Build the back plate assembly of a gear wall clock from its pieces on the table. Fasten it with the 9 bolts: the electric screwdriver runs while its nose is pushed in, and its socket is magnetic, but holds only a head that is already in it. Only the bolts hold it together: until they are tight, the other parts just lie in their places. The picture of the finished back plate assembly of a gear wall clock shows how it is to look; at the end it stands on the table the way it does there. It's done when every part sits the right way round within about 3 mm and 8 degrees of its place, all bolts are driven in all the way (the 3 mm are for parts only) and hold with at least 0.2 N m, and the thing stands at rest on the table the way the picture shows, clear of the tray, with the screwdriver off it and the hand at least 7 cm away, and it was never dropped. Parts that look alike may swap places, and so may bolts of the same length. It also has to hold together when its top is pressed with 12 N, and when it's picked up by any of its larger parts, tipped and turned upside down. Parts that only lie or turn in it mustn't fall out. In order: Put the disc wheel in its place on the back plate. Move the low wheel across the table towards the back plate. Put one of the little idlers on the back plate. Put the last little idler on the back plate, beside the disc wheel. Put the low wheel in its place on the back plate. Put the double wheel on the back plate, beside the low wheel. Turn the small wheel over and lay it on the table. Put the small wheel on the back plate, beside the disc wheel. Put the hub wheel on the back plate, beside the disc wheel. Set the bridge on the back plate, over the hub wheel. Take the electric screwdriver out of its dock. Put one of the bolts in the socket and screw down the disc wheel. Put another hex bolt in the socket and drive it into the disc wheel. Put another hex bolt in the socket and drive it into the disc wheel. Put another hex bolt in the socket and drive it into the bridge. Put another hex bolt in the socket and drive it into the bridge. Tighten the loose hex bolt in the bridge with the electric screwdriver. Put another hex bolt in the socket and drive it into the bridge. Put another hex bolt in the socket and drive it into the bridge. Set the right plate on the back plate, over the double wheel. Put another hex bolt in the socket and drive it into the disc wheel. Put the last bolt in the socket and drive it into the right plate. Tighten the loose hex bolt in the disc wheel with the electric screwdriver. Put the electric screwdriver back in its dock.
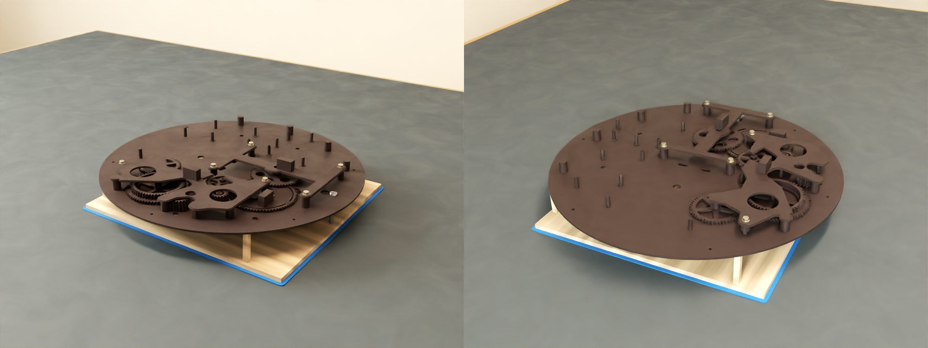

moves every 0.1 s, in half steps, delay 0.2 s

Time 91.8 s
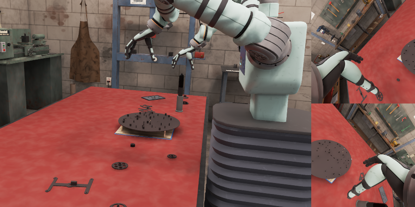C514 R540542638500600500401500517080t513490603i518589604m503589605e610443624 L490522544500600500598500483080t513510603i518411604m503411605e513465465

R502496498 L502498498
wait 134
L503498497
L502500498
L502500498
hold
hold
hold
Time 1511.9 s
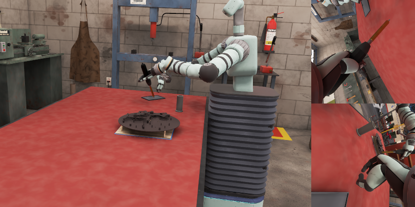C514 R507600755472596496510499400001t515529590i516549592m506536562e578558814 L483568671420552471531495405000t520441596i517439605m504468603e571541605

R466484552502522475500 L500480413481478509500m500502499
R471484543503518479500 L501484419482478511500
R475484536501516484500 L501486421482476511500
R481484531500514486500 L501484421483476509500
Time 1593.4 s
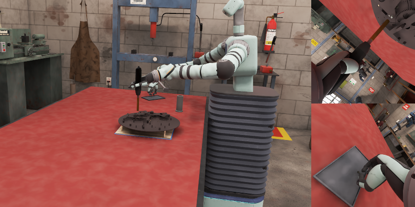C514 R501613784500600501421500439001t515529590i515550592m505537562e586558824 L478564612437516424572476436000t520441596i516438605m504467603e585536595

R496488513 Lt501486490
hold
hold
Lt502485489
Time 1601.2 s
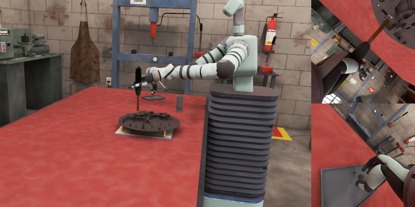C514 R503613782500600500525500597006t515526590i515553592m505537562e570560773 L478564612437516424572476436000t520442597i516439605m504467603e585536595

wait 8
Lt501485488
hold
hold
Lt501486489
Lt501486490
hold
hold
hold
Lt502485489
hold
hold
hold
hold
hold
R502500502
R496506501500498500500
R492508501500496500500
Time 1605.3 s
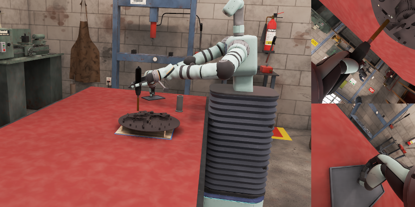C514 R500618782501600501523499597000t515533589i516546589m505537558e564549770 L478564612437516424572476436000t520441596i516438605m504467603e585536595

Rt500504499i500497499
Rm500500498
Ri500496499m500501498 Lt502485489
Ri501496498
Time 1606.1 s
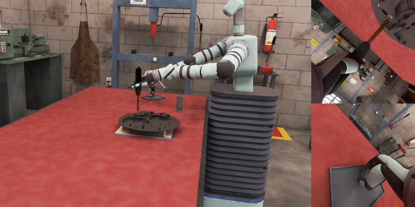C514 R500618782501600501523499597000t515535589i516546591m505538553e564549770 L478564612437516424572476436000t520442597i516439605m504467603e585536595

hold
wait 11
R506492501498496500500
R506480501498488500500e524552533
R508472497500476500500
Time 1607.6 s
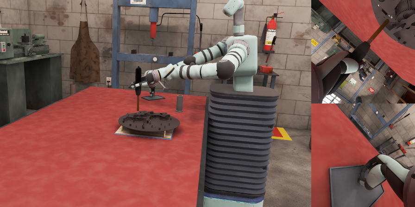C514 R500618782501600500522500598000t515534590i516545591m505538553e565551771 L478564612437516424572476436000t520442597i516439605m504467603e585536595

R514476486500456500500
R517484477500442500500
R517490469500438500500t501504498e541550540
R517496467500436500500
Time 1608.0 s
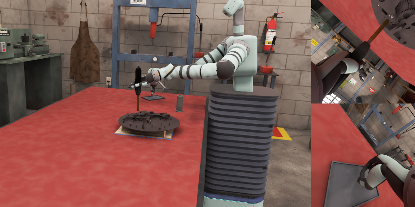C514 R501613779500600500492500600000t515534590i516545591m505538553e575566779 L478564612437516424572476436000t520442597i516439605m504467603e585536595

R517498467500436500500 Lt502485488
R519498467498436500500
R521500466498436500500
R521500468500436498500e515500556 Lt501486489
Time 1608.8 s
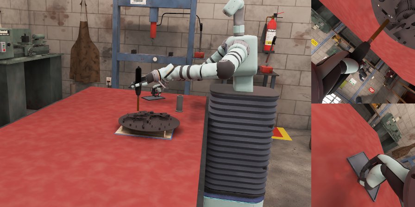C514 R508613764500600501413499550000t515534590i516545591m505538553e586573801 L478564612437516424572476436000t520442597i516439605m504467603e585536595

R515496467498436498500 Lt502485488
R517496467498436498500
R515496467498436500500
R515496467498436500500 Lt501486489
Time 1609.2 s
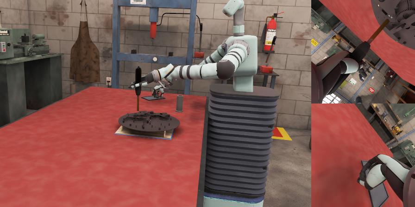C514 R511613756500600501400500503000t515535590i516545591m505538553e586569810 L478564612437516424572476436000t520441596i516439605m504467603e585536595

R517494467498436498500 Lt501487490
R517496469498436498500
R515500469498438500500e478464512
R512504474498442500500
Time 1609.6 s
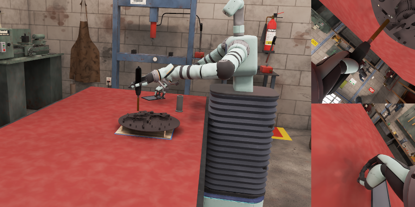C514 R515613749500600501410501456000t515535590i516545591m505538553e583563815 L478564612437516424572476436000t520441596i516438605m504467603e585536595

R510510484498454500500
R505512493498470498500 L503490506
R504510499 L506480511
R504506501500496500500 L507476519502502500500
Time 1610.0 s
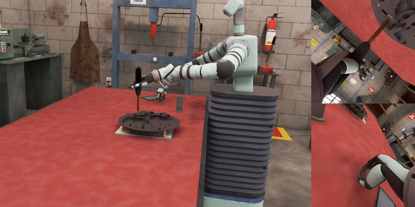C514 R516616744500600500430500428000t515535590i516545591m505538553e580558816 L478564612437516424572476435000t520441596i516438605m504467603e585536595

R502504502 L507480529504504497500
R500502502 L506488538507508495500
R500502502 L507498543509510494500e490494504
R502502502t500503498i500497498 L508500549511512494500
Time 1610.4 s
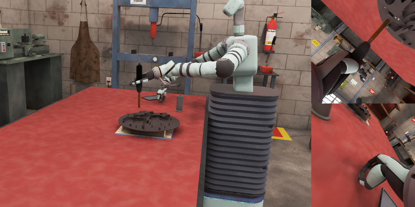C514 R516618744500600500431500427000t515535590i516545591m505538553e580558815 L479561618435519426570476432000t520441596i516438605m504467603e584534595

Rt500501500i500499500 L507500556511514494500
R504500501t500499500i500501500 L508502560513516494500
R504500501t500498500i500502500 L508500560513516494500
R502500502t500499500i500501500 L510500561513516492500t501487491
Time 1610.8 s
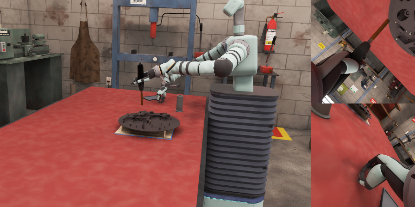C514 R516619744500600500431500427000t515535590i516545591m505538553e580559815 L480563630429528435562479424000t520441596i516438605m504467603e582534596

R500500502t500499500i500501500 L508502564513514492500
R500500502i500500501 L506500564513514494500
R500500500 L507500566513516494500t501486489
Rt499503501i500498502m500499510 L508502564511516492500t501485489
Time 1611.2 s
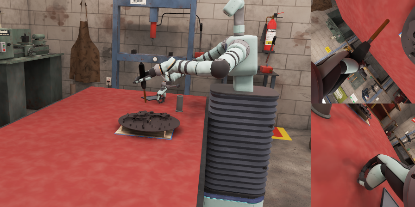C514 R516619744500600500431500427000t516533590i516546590m505538553e580559815 L481564644424537446552484416000t520442597i516439605m504467603e579536599

Rt499499500i500499501 L508504564513516492500
Rt500501499m500499507 L508506564513516492500
R502502502t500503498i500499498m500500499 L509506565513514494500
R502498502500498502500i500499499 L509504567513514494500
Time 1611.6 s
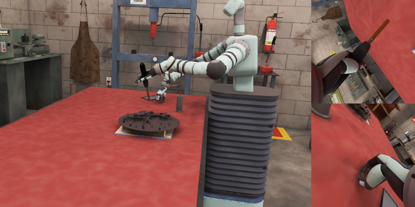C514 R516619744500600500431500427000t515533590i516544591m505537562e580559814 L482566658421545459541489409000t520442597i516439605m504467603e575539602

R504488501505490503500i500498499m500500497 L507504568513516492500
R504478499509478509500t500504499i500497499m500500497 L505504566513516492500
R507476493515462516500t501504498i501496498 L507506568513516494500
R510482488519450519500t501505498i501495498m500500497 L509512567513516494500
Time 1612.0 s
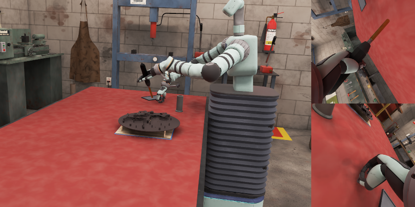C514 R516617744496600504438501422000t515534590i516545591m505537558e579557815 L483569673419552473530496405000t520442597i516439605m504467603e570542606

R512488486520446523500i501495497 L511518567513516492500
R512492486516446526500m500500497 L511520567513516492500
R514494484513446528500 L509524565511514494500
R516498483509446529500 L507526566511514494500t502485489
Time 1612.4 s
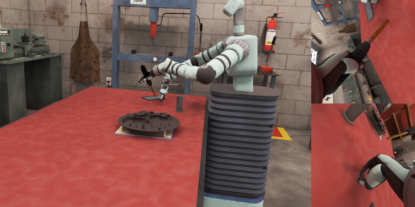C514 R517615741475596513473506404000t515534590i516545591m506537555e576553815 L484574688420558487518504402000t520442597i516439605m504467603e566547613

R516498485507446529500m500501499 L505526566511516492500
R514500488503446530500m500501499 L506526560511514492500
R513500490499446531500i501495497 L509524553511512494500
R513500490497448529500 L512526549509512494500
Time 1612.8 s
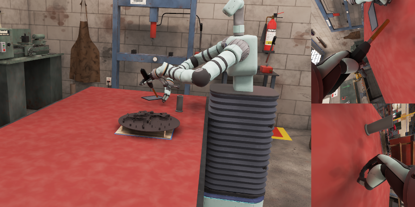C514 R519615737451587502513509401000t515534590i516545591m506537553e576552816 L485581703422563500508511401000t520442597i516439605m504467603e561551620

R510500488494454525500 L513526542509510494500
R509502491495466519500 L514524536508508497500
R507504495498482511500 L519522529
R504506497 L520518521
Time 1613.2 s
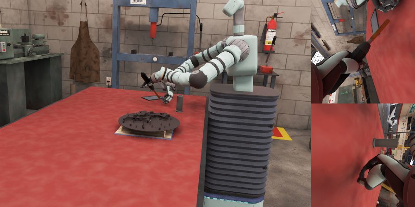C514 R521615734438576480543511410000t515534590i516545591m506538553e577553817 L487588713425565510501517402000t520442597i516439605m504467603e560555626

R502504500 L519514515
R502502500 L516512512
R502502500 L513510508
R502502500 L511506504500500498500
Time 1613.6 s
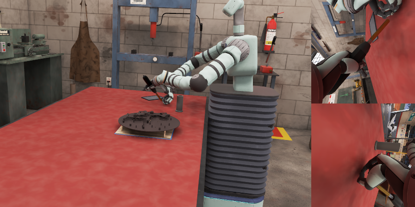C514 R521617734438575478545512411000t515534590i516545591m506538553e578554817 L490592717425565511501518402000t520442597i516439605m504467603e562560628

L507500503
hold
hold
hold
hold
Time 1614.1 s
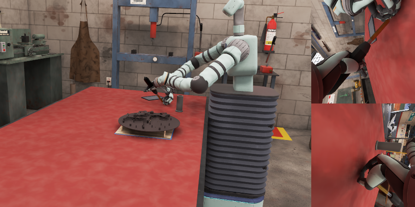C514 R521617734438575479545512411000t515534590i516545591m506538553e578555816 L491593717425565511501517402000t520442597i516439605m504467603e563561629

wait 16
Ri501494496
hold
hold
hold
hold
hold
hold
hold
Rt500504498
hold
hold
hold
hold
Rt501508496i502491494
Rt501511493i503488491
Rt501512493
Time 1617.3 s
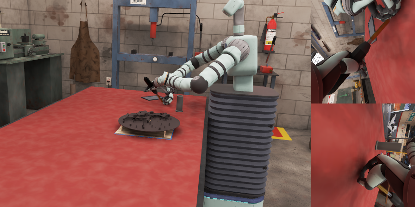C514 R521617734438575479545512411000t515534590i516544591m506538553e578555816 L491593717425565511501517402000t520442597i516439605m504467603e562561629

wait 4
Ri503487491
hold
hold
L502498502
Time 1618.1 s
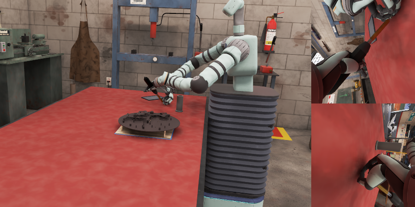C514 R521617734438575479545512411000t515534590i516544591m506538553e578555816 L491593717425565511501517402000t520442597i516439605m504467603e562561629

L503502504t502485488
L505504505
L507504505
R504496501 L507502503t501486489
L506500501t501486490
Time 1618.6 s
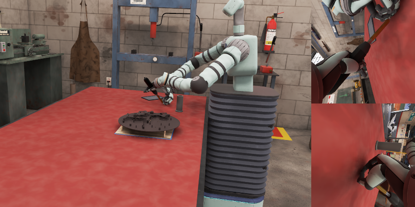C514 R521617734438575479545512411000t515534590i516544591m506538553e578555816 L491595718425565511501517402000t520441596i516439605m504467603e563563630

R502498500 L506500501
L507500503
L505498503
L505498503
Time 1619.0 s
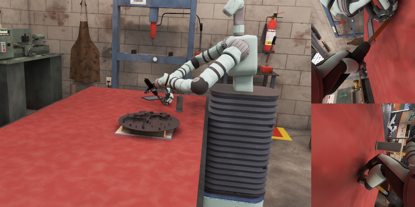C514 R521617734438575479545512411000t515534590i516544591m506538553e578555817 L492596719425565511501517402000t520442597i516439605m504467603e564564630

R502496500 L507498503t502485488
L507500505
L507502505t502485489
R502496500 L509502505
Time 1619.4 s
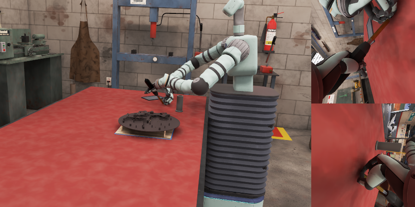C514 R521617734438575479545512411000t515534590i516544591m506538553e578555817 L492597719425565511501518402000t520442597i516439605m504467603e564564631

L509504505
Ri503487490 L509504505
L509504505
L509502505
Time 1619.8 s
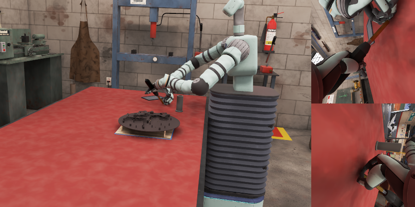C514 R521617734438575479545512411000t516534590i516544591m506538553e578555817 L493597720425566511501518402000t520442597i516439605m504467603e564565631

hold
Rt501512494 L507498503
L509498503
L509498503
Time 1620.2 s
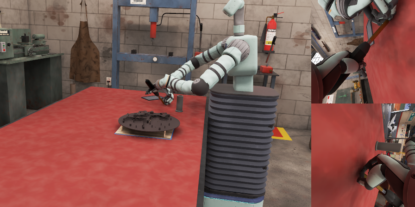C514 R521617734438575479545512411000t516534590i516544591m506538553e578555817 L494598720426566511501518402000t520442597i516439605m504467603e564565631

L507498503
hold
hold
hold
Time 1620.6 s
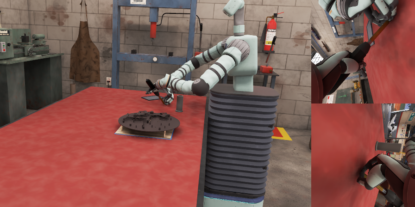C514 R521617734438575479545512411000t516534590i516544591m506538553e578555817 L494597720426566511501518402000t520442597i516439605m504467603e565565631

hold
hold
hold
hold
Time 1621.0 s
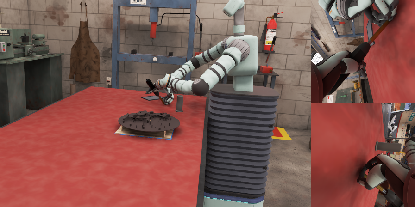C514 R521617734438575479545512411000t516534590i516544591m506538553e578555817 L494597720426566511501518402000t520442597i516439605m504467603e565565631

hold
Rt500510495i502490493
Rt500504498i501496497 L502498500
R498498498t500499500i500501500 L502496498
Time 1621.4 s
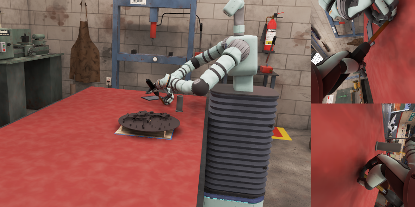C514 R521617734438575479545512411000t516534590i516544591m506538553e578555817 L494597720426566511501518402000t520442597i516439605m504467603e565565631

L502498498
Rt500498500i500502500 L502498498
Rt500497500i500503500 L502498500t502485488
Rt499496500i499504501 L502496500
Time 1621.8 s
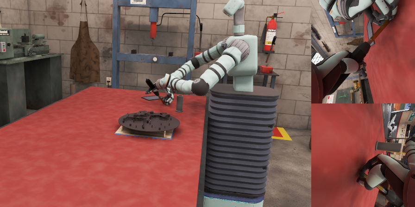C514 R521617734438575479545512411000t516533590i516545590m506538553e578555817 L494597720425566511501518402000t520442597i516439605m504467603e564565631

Rt500497500 L497490496
Rt500499500i499504502 L493484495t501486489
L489478492
Rt500501500 L486476490
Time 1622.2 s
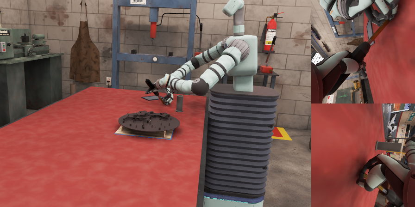C514 R521617734438575479545512411000t515530590i516548591m506538553e578555816 L493596719425565511501518402000t520441596i516439605m504467603e564564630

L486478488
L486476490
L488478490
L490482489t501486490
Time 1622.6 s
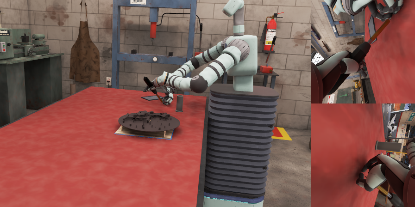C514 R521617734438575479545512411000t516530590i516549591m506538553e578555817 L489592717425565511501517402000t520441596i516439605m504467603e561559629

L495488495
Ri500500501
Lt502485489
hold
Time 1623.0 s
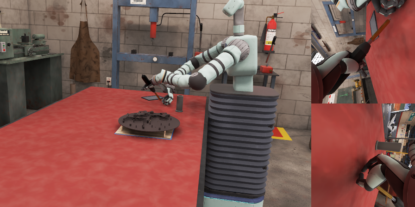C514 R521617734438575479545512411000t516530590i516548591m506538553e578555817 L487590716425565511501517402000t520442597i516439605m504467603e560557628

hold
hold
Ri500500499
hold
hold
hold
hold
hold
Ri500499501
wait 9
Ri501500499
hold
hold
Ri500501500
hold
L502492498
L498480490
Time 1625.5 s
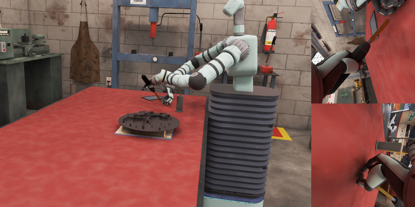C514 R520617734438575479545512411000t516530590i516548590m506538553e578555816 L487590716425565511501517402000t520442597i516439605m504467603e560557628

R504490499i499501501 L499468480498500500500
R504470499500502498500 L506462463495496505500
R502450500501506494500m500499503 L511456444491492508500
R502436500500510490500t500499500m500500505 L517448428487490510500
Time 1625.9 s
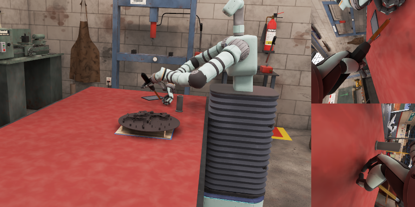C514 R521615734438576479544511411000t516530590i515549591m506538553e577553817 L487585710424564509502516401000t520442597i516439605m504467603e560553623

R503426504499514484500t499499501i500501501m500500505 L523444419486488512500
R505418515499516480500m500500505 L527446417484486515500
R510420537499518480500t499499500m500499504 L529454416482484515500
R518442564500518478500 L535464413482484513500
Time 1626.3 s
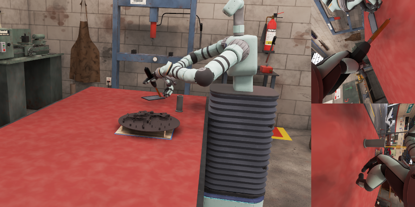C514 R521600736445582485536507407001t515530591i515549592m506537559e574542821 L491574693418556495509506401000t520442597i516439605m504467603e568547611

R524462583500518478500m500500502 L538474411484486513500
R527474591498518478500 L539480413484486515500
R529482591500520478500 L537482415482484515500
R529486593500520478500 L537482413482484515500
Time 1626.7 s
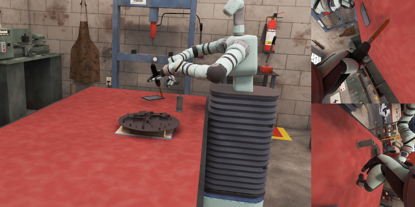C514 R526590752458590492523502403001t515529590i515550592m506536562e581533833 L498568673413546480520495402000t520442597i516439605m504467603e581540599

R529484595500518476500 L538482411482484515500
R530478596500518476500 L541484412482484515500
R528474597500520478500e550460536 L541486414482484515500
R525476595500518478500 L541488416482484515500
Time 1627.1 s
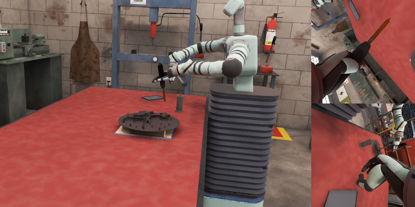C514 R532587773473596497508499400001t515529590i515550592m506537562e592526844 L506564653412532466531486406000t520442597i516439605m504467603e596531590

R525480589498518478500 L538488421484484515500
R521482580499516482500 L533490428486486514500
R519484570501514484500 L528492435487488510500
R518488562501512484500 L523496440491490508500
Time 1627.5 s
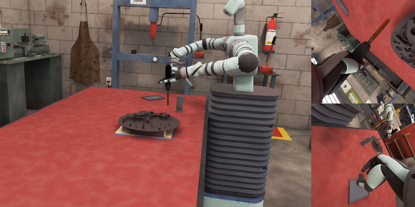C514 R538583792488599499494499400001t515529590i515550592m506537562e603519850 L514562636413518454542479412000t520442597i516439605m504467603e611526587

R517490554500512486500 L515500445495494505500
R513490542500510490500 L511508456i501513497
R509490531501506494500 L507516470
R507494517 L504516485
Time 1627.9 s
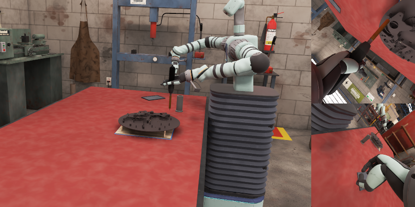C514 R541581804498600500485500401001t515529590i515550592m506537562e608515852 L518563624414513450546477414000t520442597i517439605m504467603e622526586

R503498506500500498500 L503512495
hold
L502498500
hold
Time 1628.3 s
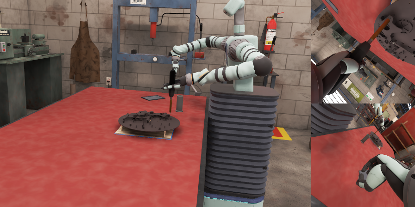C514 R542580806500600500484500401001t515529590i515550592m506537562e609515852 L518566622414513450546477415000t520442597i518439605m504467603e624529587

hold
R502496500
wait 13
Lm500501500
hold
hold
Lm500502499
Lm500503498
hold
hold
Lm500502499
hold
hold
hold
hold
hold
hold
hold
hold
Lt500485489
hold
hold
hold
hold
hold
Lt501485489i499513497
hold
hold
